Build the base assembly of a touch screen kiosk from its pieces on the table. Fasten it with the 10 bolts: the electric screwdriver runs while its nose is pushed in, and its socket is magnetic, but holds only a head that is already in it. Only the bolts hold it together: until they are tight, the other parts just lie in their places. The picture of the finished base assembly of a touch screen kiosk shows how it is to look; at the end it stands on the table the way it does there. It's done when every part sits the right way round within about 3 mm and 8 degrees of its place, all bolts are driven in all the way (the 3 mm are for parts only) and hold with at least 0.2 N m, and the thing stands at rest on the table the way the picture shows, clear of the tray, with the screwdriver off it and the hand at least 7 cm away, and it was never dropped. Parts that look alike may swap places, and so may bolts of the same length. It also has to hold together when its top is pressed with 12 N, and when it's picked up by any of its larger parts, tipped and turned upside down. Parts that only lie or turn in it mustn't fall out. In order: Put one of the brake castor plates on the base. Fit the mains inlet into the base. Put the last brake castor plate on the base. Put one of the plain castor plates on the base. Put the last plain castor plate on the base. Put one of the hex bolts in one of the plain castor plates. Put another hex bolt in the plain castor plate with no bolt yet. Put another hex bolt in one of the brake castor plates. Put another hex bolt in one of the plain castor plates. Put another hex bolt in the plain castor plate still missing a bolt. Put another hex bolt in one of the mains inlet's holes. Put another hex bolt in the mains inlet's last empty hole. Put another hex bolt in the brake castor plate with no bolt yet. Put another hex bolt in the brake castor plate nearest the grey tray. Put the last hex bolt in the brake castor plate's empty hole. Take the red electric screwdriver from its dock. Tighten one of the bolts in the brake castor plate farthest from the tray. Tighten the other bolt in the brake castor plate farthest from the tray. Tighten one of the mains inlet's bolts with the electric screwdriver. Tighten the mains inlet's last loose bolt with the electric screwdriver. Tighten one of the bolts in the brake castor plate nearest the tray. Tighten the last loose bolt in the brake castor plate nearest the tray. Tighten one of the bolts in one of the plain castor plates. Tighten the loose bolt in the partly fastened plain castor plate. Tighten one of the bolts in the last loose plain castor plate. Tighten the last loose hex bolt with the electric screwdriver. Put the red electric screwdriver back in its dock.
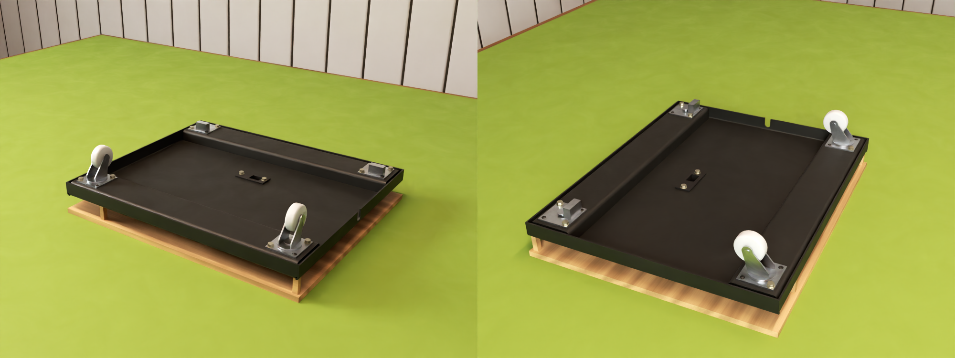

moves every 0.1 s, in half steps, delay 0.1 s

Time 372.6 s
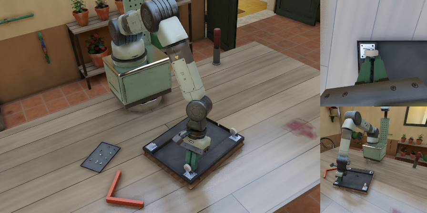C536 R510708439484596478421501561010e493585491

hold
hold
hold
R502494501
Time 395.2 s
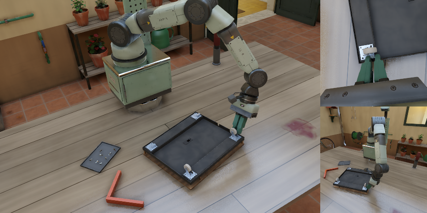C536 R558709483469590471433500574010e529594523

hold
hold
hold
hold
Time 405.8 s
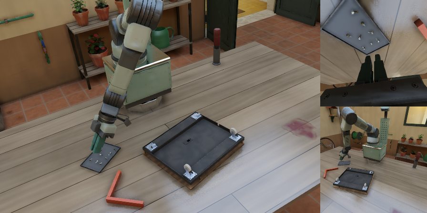C536 R420705464456584468559500419010e481582487

hold
R500500500
hold
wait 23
R500504500499500502500
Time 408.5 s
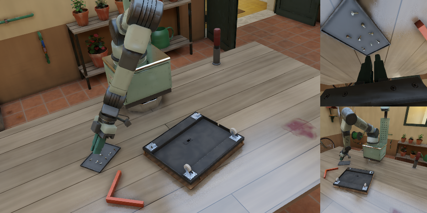C536 R420705464456584467559500419010e481582487

R498510499495500506500
R497518498490502513500
R495528496486502522500
R492534497482500526500
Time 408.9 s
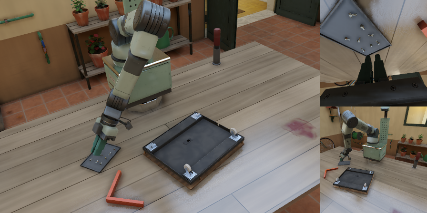C536 R419709463448577463558500419010e491593486

R494534498482500526500
R496530499484500520500
R498522499491500511500
R497516500
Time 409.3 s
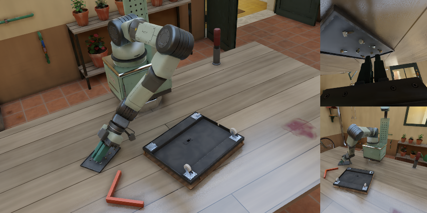C536 R418715463438565455558500419010e504612489

hold
R500502500
hold
hold
Re485488490
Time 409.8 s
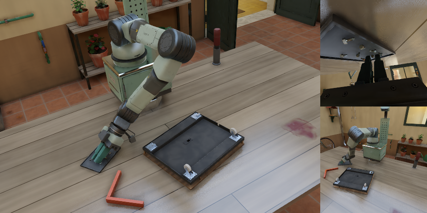C536 R418716463438565455558500419010e504613489

hold
hold
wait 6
R500502500499500502500
hold
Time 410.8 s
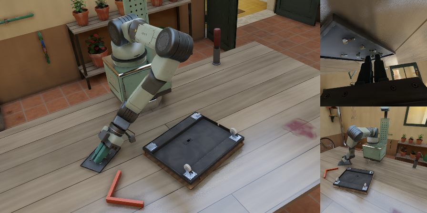C536 R418716463438565455558500419010e503612488

hold
hold
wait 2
Re491494495
R500500500500500500490
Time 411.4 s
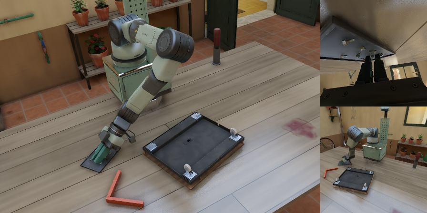C536 R418716463438564455558500419010e502612488

hold
hold
hold
hold
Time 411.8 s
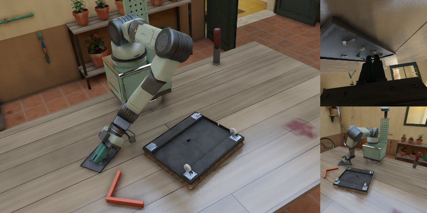C536 R418716463438564455558500419006e502612487

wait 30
R500498500
R500488500
R507476498501498498500
R534468496506498492500
R562462495513500487500
